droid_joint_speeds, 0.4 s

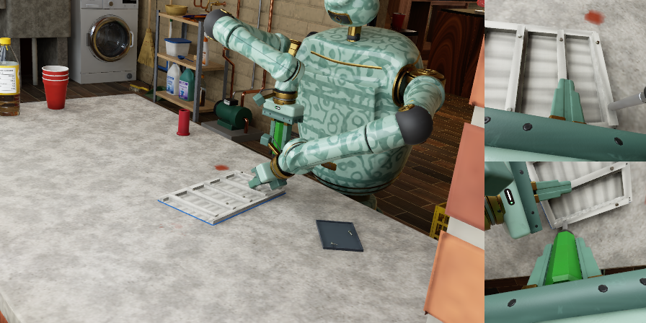R joints 126 13 -105 114 -100 87 -110, 402 -8 901, 0 -1 -100, -1 -100 1, 31. L joints 102 30 -117 102 -57 25 -66, 474 -22 791, -7 -77 -64, -100 9 -1, 0. Torso joints 205. Base. Camera 1642 1023 1415, -69 -64 -34, -70 70 9

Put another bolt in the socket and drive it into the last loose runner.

[0.05, 0.01, 0.04, 0.00, 0.05, 0.05, -0.03, 0.81, 0.00, 0.00, 0.00, 0.01, 0.00, -0.01, 0.01, 1.00, 0.000, 0.000, 0.000, 0.000]
